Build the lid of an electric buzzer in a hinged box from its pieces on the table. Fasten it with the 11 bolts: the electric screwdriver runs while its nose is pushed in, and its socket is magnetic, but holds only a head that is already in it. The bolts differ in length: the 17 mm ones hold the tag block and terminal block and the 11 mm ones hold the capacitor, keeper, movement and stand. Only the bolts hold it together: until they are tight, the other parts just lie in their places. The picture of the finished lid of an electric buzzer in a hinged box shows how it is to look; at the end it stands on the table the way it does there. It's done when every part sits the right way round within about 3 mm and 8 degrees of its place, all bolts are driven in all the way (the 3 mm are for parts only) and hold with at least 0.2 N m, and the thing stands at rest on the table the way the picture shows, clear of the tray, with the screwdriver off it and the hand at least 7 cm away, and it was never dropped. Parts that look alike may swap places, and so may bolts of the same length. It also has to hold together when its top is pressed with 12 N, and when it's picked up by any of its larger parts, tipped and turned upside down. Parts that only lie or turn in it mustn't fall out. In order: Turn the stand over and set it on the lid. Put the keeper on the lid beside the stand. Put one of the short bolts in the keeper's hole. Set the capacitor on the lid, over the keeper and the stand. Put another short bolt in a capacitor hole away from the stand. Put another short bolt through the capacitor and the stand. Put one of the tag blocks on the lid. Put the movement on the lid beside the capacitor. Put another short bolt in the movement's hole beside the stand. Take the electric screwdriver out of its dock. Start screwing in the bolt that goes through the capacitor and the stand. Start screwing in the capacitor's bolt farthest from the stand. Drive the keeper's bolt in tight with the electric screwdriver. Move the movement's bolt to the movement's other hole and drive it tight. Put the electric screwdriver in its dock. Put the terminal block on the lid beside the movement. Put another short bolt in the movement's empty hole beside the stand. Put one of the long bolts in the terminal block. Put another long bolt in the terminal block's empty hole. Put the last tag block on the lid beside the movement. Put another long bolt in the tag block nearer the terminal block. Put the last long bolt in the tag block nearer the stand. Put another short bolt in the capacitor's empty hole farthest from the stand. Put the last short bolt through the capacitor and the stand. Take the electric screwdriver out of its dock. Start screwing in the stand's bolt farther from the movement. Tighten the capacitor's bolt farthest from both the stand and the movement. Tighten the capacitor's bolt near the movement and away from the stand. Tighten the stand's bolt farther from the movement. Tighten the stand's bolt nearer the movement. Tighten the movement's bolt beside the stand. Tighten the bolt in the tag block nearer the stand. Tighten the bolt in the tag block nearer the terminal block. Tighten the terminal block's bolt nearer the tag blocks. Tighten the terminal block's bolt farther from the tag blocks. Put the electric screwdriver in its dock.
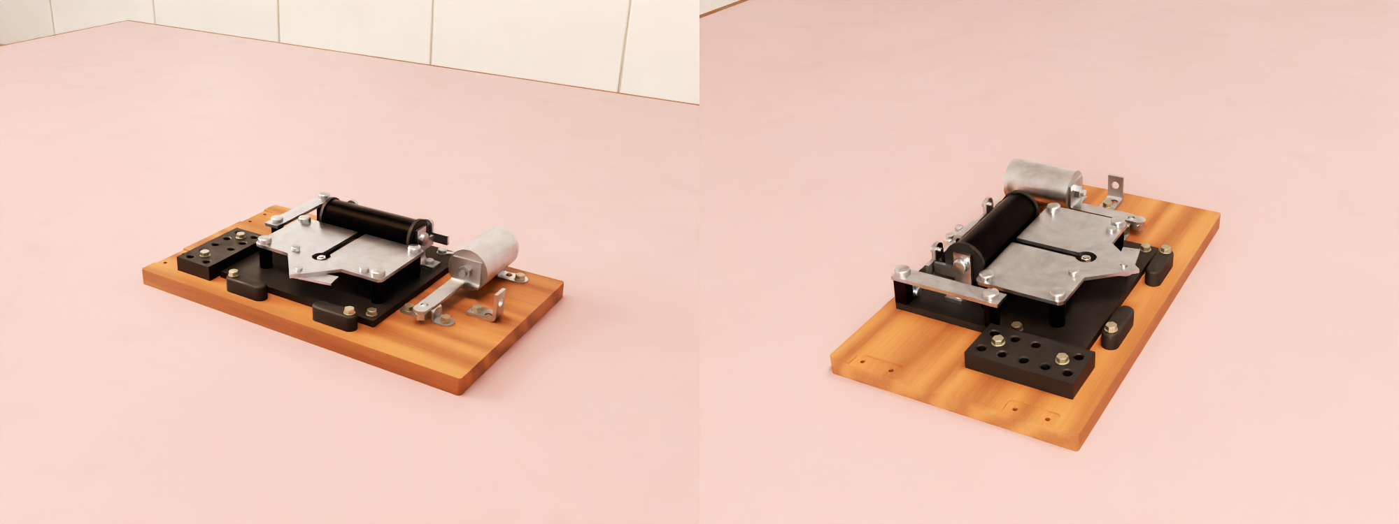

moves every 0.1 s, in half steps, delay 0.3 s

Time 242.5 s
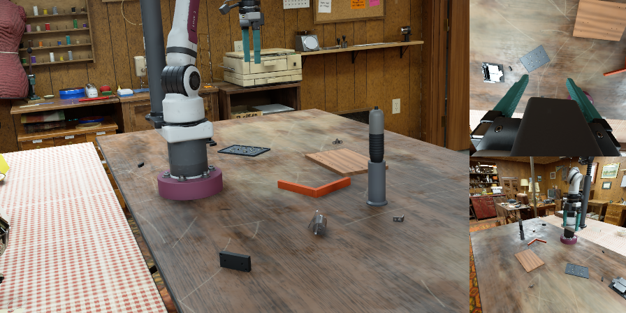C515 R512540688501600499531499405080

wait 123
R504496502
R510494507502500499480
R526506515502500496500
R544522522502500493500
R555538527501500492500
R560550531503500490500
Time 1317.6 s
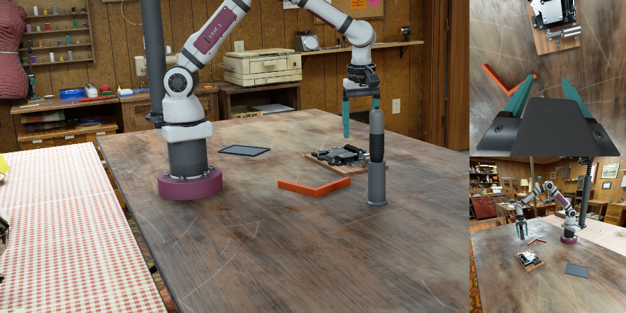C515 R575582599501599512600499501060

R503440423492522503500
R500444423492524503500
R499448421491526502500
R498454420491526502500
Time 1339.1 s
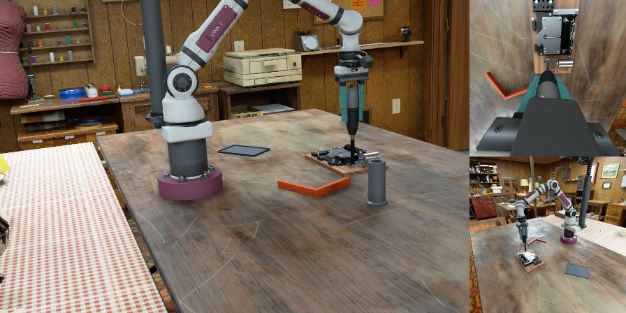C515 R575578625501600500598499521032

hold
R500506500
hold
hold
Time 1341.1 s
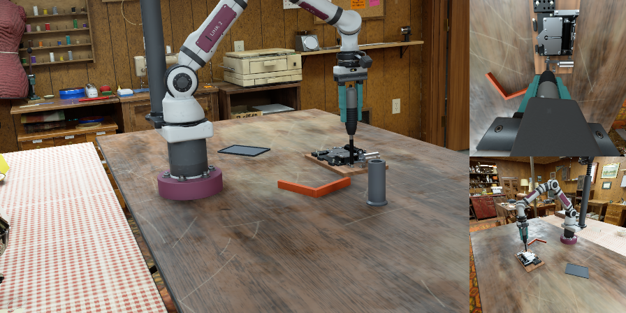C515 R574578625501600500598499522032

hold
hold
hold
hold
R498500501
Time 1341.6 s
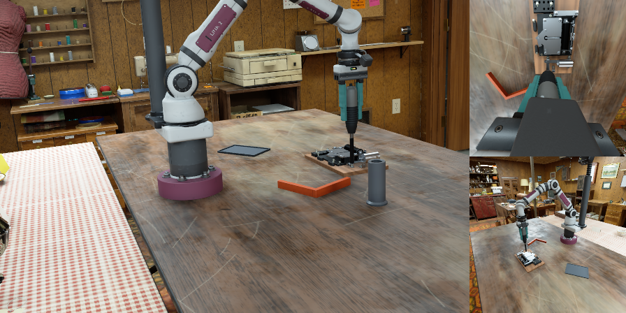C515 R575578625501600500598499522032

R498502501
R498502501
R500502500
R499502498
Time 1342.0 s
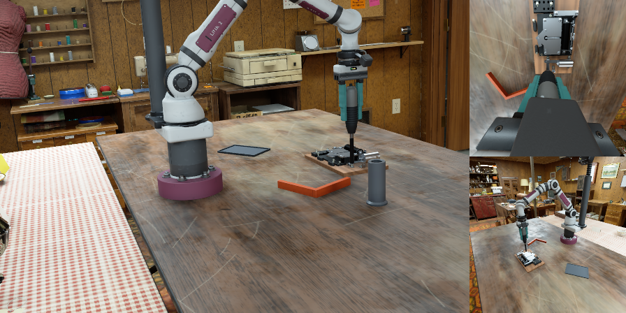C515 R574578625501600500598499522032

R500502497
hold
hold
R500502497
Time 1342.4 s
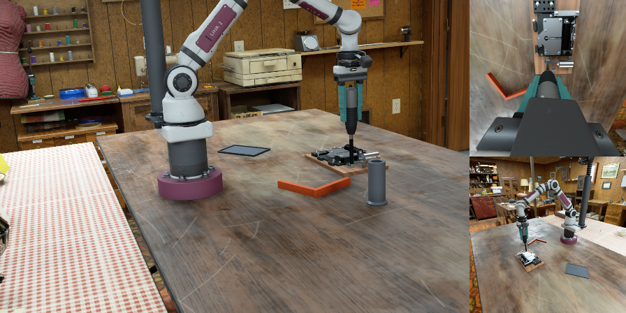C515 R574578625501600501598499522032

R502502496
R500504497
R500504500
R501506502
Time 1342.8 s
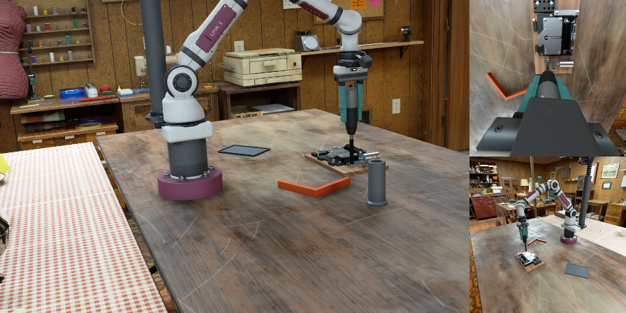C515 R574578625501600501598499522032

R503506500
hold
R502504499
hold
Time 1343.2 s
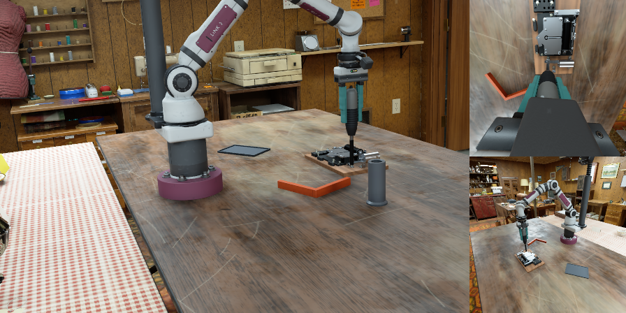C515 R574579625500600501598499521032

hold
hold
hold
hold
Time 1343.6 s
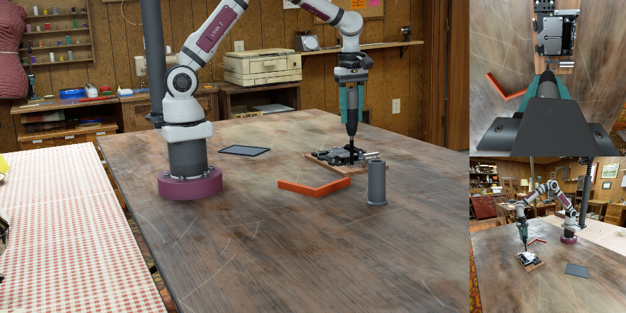C515 R575579625500600501598500522032

hold
hold
hold
hold
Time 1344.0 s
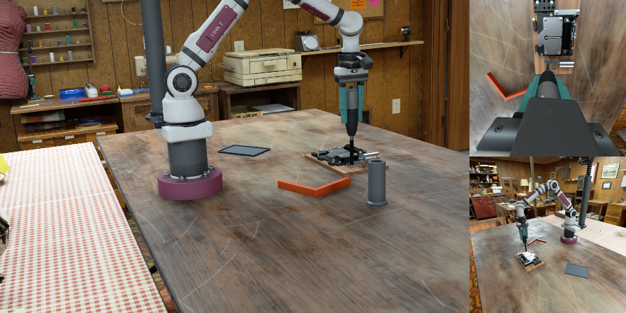C515 R575579625500600501598500522032

R500500500
R500496500
R498494501
R500492503
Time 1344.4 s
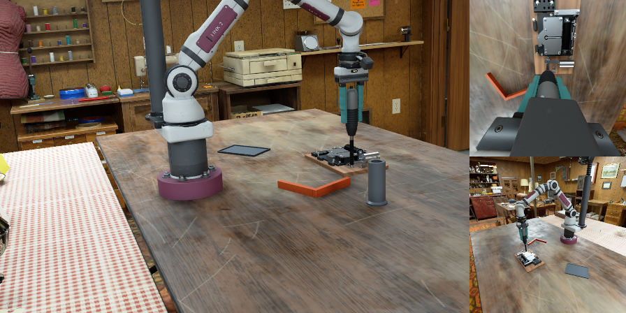C515 R575579625500600501598500522032

R501490502
R500490500
hold
hold
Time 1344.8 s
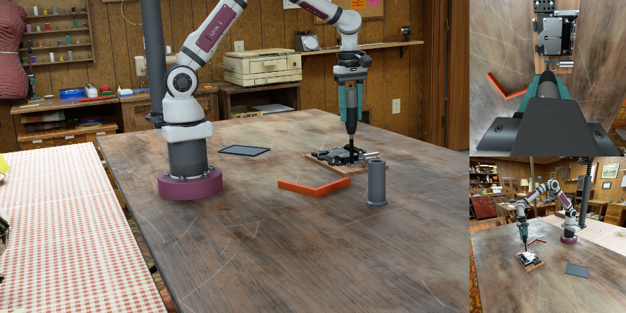C515 R574578625501600500598499522032

hold
hold
hold
hold
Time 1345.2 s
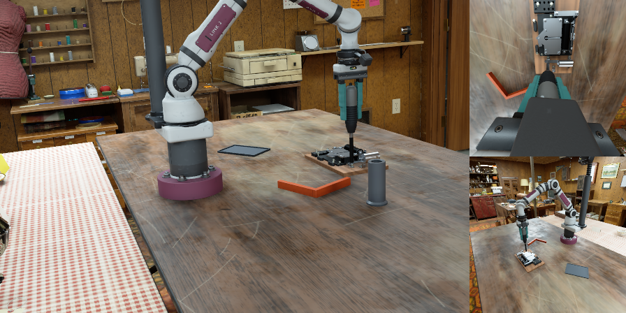C515 R574577625501600500598499521032

hold
R500502500
R500504500
R500504500
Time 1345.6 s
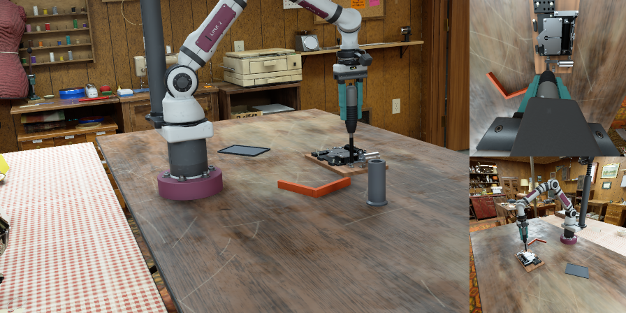C515 R574577625501600500598499522032

R500502500
R500502500
R500502500
hold
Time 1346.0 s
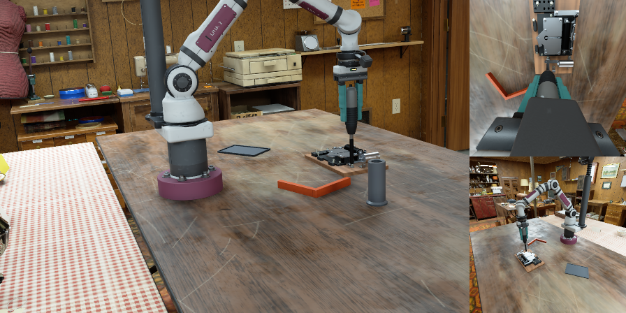C515 R574578625501600500598499522032

R502504499
hold
hold
R502502499
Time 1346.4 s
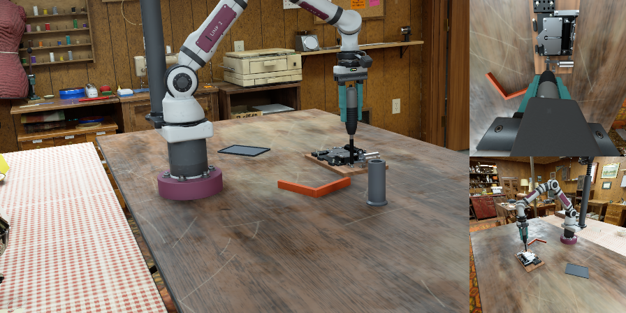C515 R574578625501600500598499522032

hold
R502504499
R500506500
hold
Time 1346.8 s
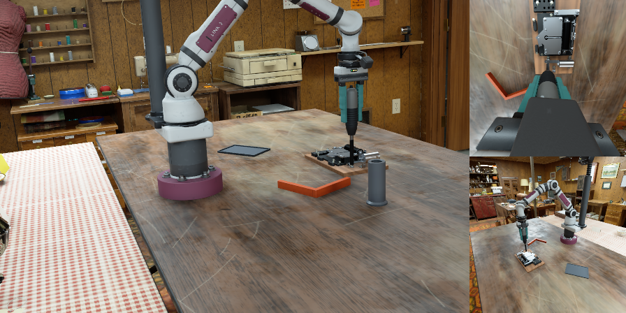C515 R575579625500600501598499522032

R503504500
R503504500
hold
hold
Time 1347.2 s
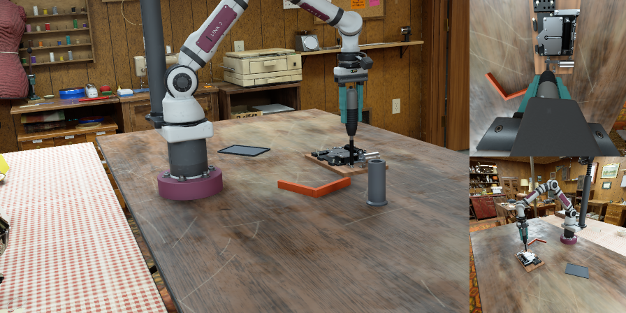C515 R574579625500600501598499521032

hold
hold
hold
hold
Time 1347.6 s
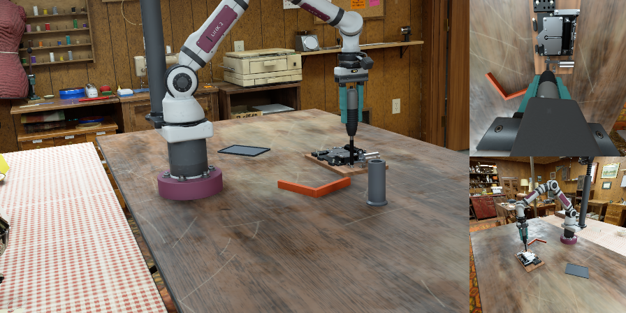C515 R575579625500600501598500521032

hold
hold
R500500500
R498496501
R498496501
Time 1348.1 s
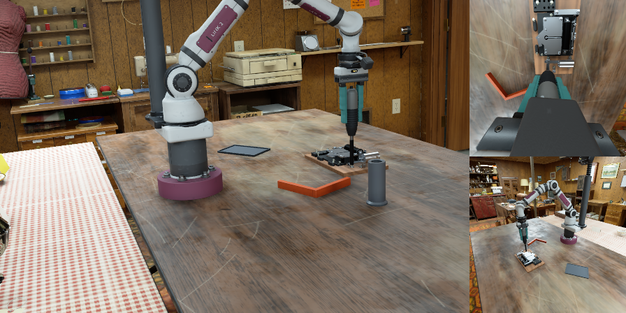C515 R575579625500600501598500521032

R497494500
R499490498
R500490500
hold
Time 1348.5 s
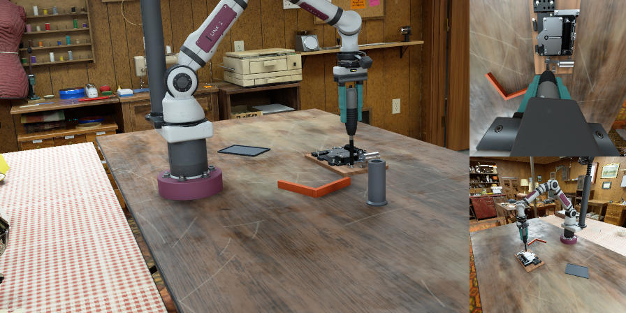C515 R574579625501600500598499522032

hold
hold
hold
hold
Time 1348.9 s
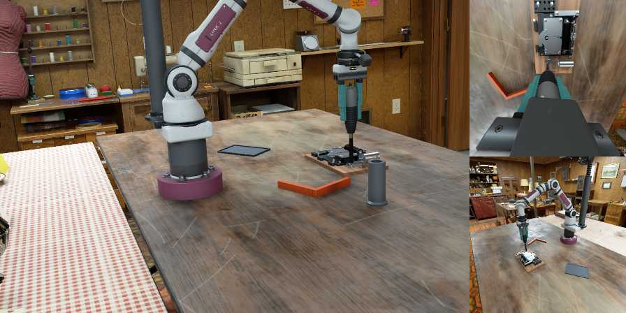C515 R574577625501600500598499522032

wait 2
R500500500
R500502500
R500502500
R500502500
R500502500
R503502500
hold
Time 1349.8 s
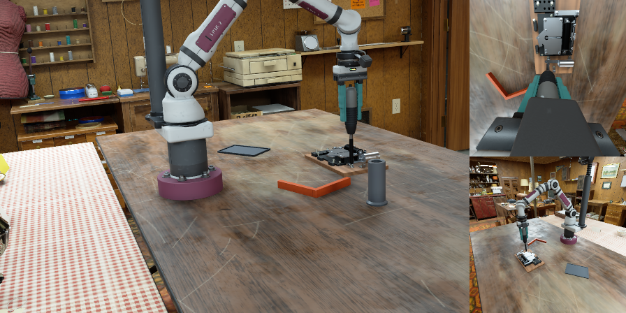C515 R574578625501600500598499522032

R502502499
R502498499
R503498498
R502500499
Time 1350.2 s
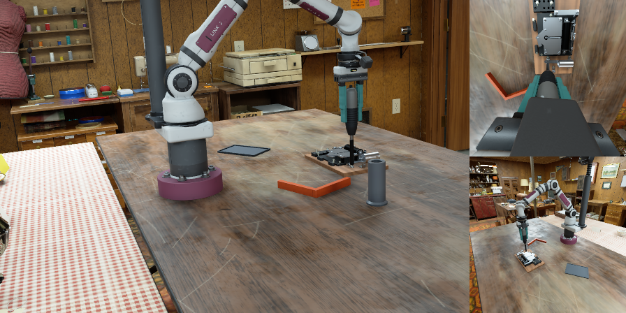C515 R574579625501600500598499522032

R500504500
R500506500
R500506500
R500506500
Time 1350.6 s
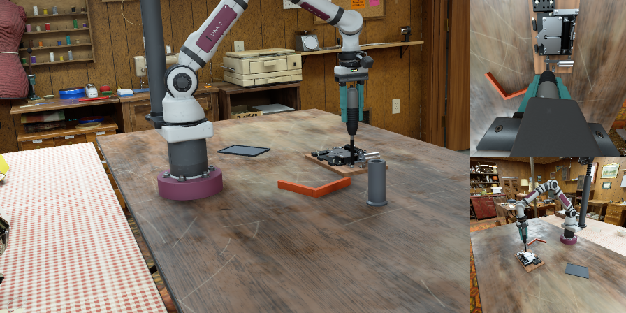C515 R575579625501600501598499521032

hold
hold
hold
hold
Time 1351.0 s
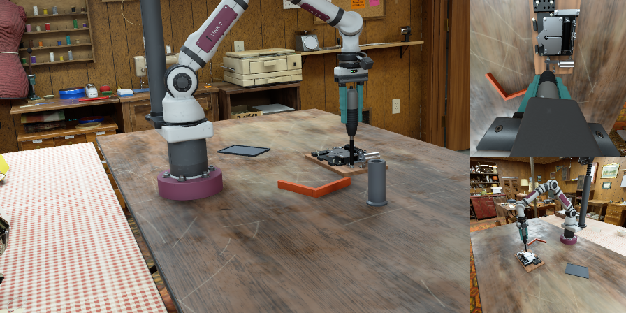C515 R575579625500600501598500521032

hold
hold
hold
hold
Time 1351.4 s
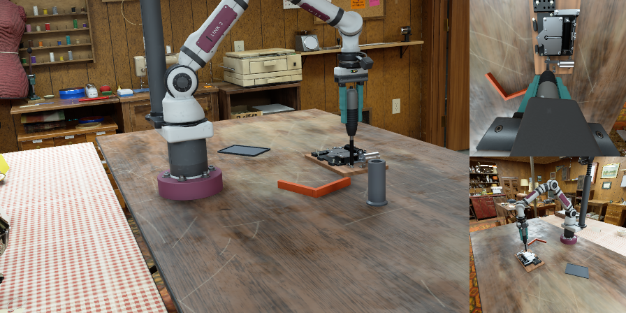C515 R575579625500600501598500522032

hold
hold
R502502499
R500498500
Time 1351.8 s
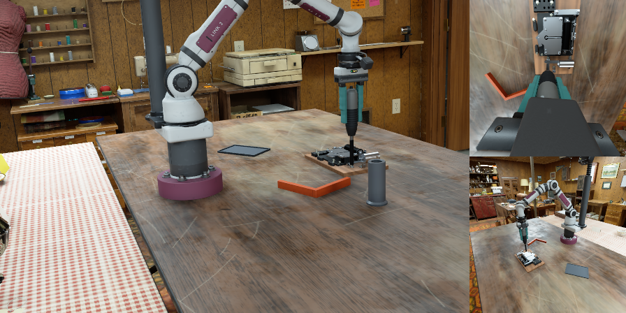C515 R575579625500600501598500521032

R500496500
R500494500
R500490500
R498488501
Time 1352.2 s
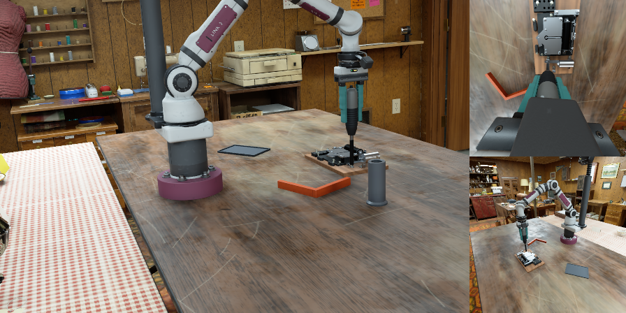C515 R574579625501600501598499521032

R498490501
R500492500
hold
hold
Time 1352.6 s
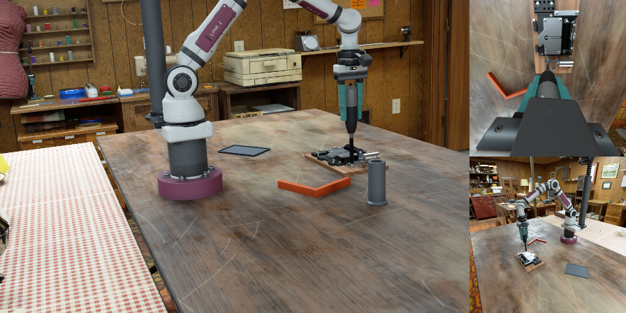C515 R574577625501600500598499521032

hold
hold
hold
hold
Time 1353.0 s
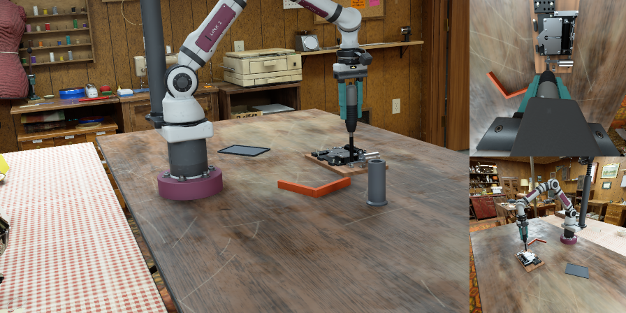C515 R574577625501600500598499522032

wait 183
R496498501
R483496500
R474496502497500500500
R471500501
R476504501
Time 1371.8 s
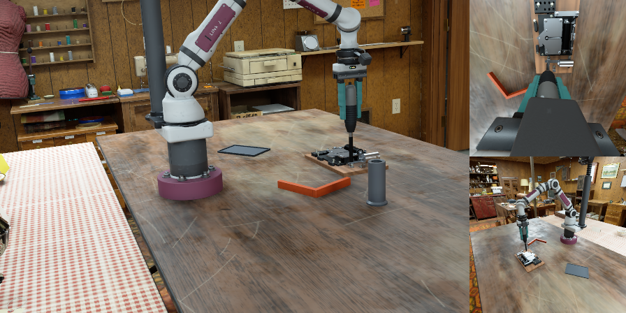C515 R574577625501600500598499521032

hold
hold
hold
hold
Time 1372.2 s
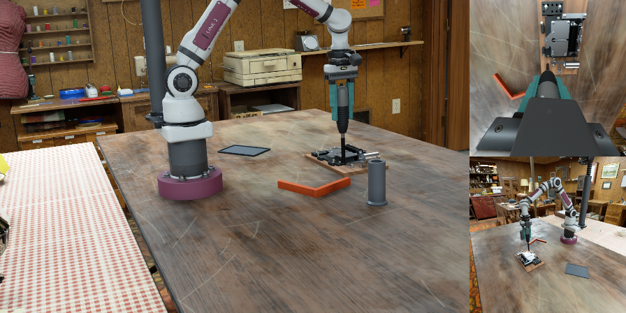C515 R568577625502600499598499522032

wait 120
R504496499
R511492502
R523496501
R534502500
R529504499
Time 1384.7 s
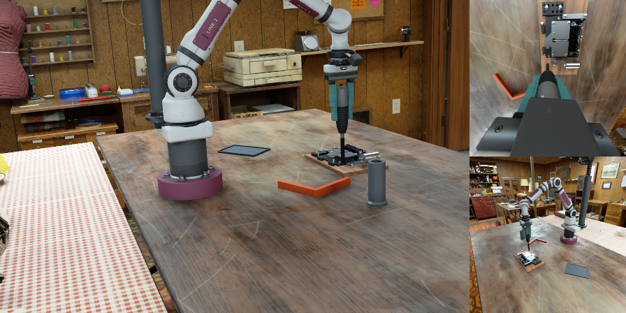C515 R568577625501600499598499521032

R513504501
R503502500
hold
hold
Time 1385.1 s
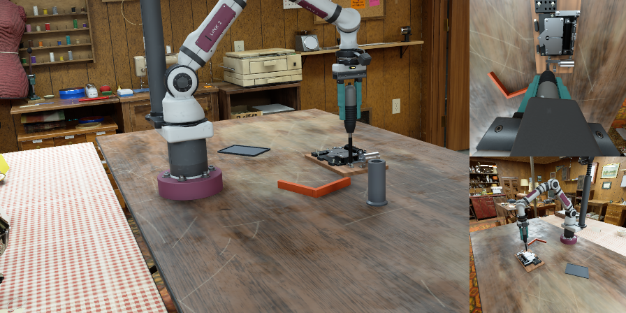C515 R574577625501600499598500522032

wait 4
R500500500
R500502500
R498502501
R498502501
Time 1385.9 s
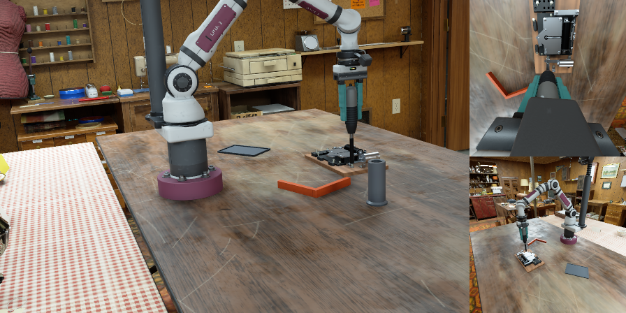C515 R574578625501600499598499522032

hold
R500500500
R500500500
R500502500
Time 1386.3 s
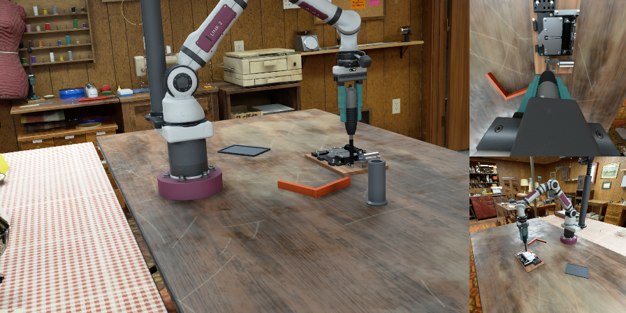C515 R574578626501600499598499521032

hold
hold
hold
hold
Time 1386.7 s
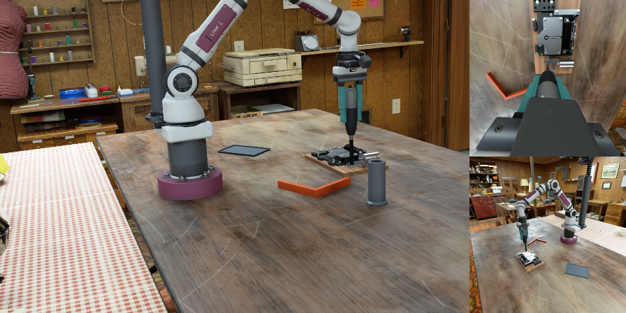C515 R574579626501600499598499521032

hold
hold
hold
hold
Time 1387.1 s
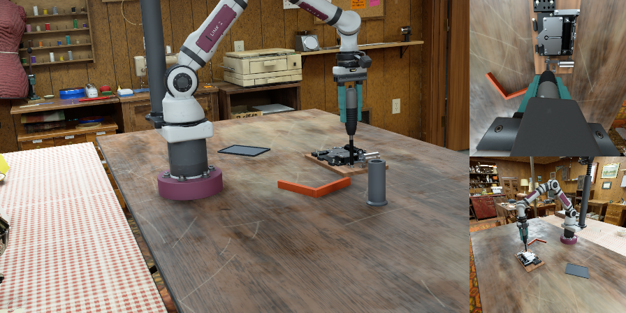C515 R574579626501600499598499521032

hold
hold
hold
hold
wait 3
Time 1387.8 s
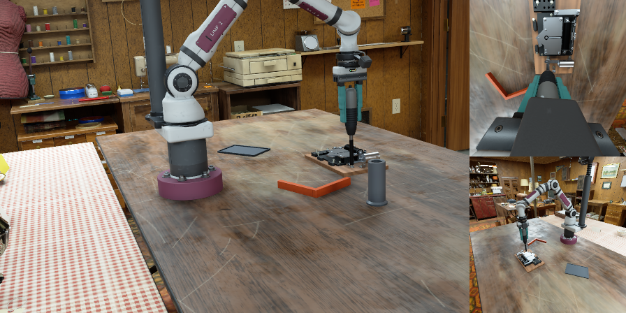C515 R574579626501600499598499521032

hold
hold
hold
hold
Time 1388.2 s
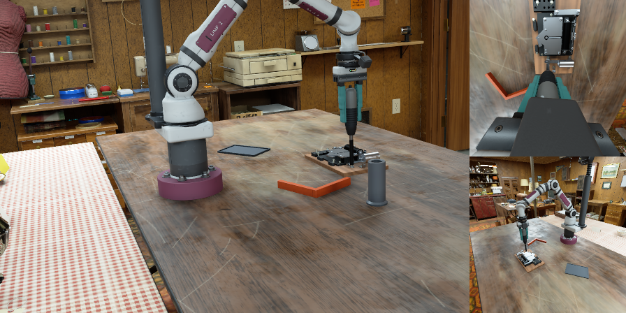C515 R574579626501600499598499521032

hold
hold
hold
hold
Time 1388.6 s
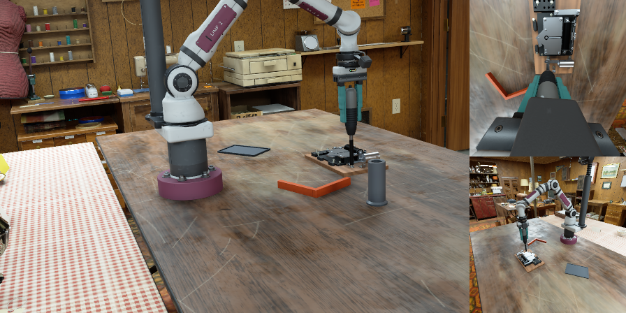C515 R574579626501600499598499521032

hold
hold
hold
hold
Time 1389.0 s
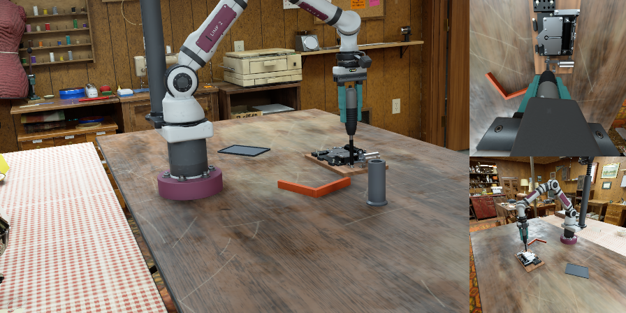C515 R574579626501600499598499521032

hold
hold
hold
hold
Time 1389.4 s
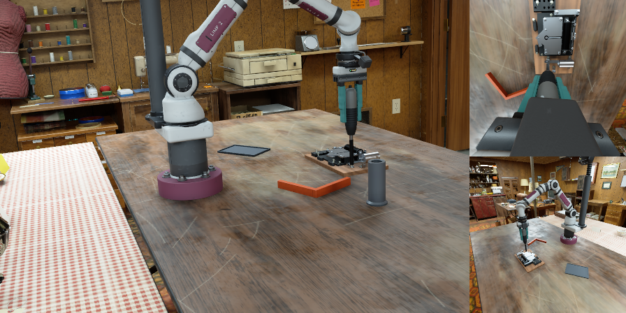C515 R574579626501600499598499521032

hold
hold
hold
hold
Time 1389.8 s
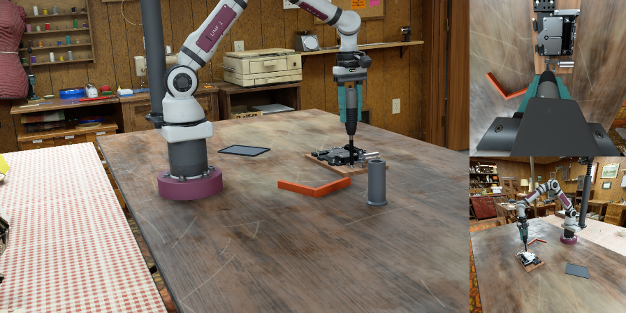C515 R574579626501600499598499521032

hold
hold
hold
hold
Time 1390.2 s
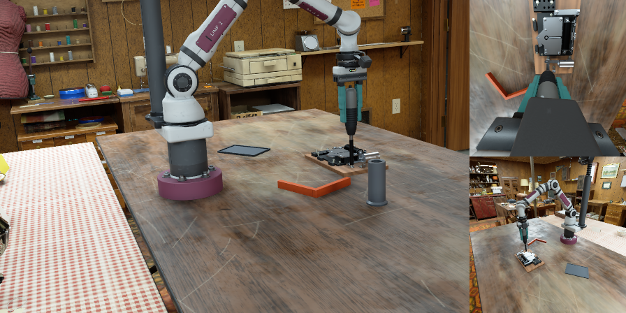C515 R574579626501600499598499521032

hold
hold
hold
hold
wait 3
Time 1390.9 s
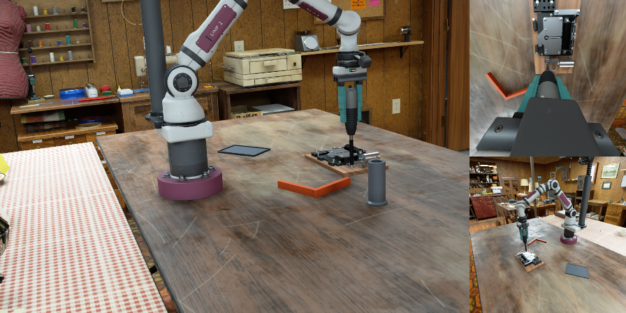C515 R574579626501600499598499521032

hold
hold
R503502500
hold
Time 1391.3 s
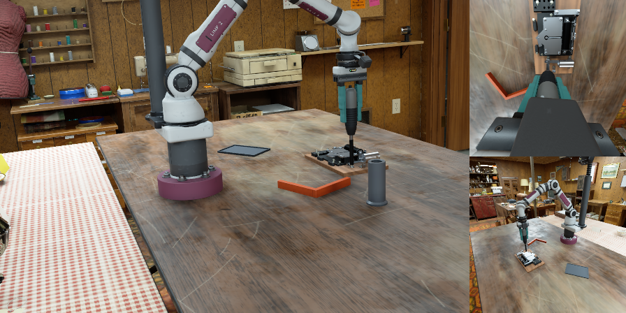C515 R574579626501600499598499521032

R502500499
R503502498
R503502498
hold
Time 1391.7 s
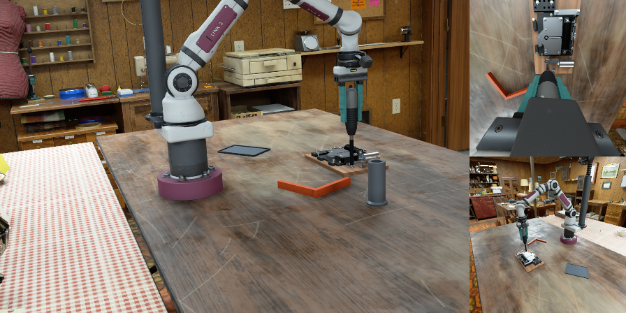C515 R574579626501600499598500522032

hold
hold
hold
R503504500
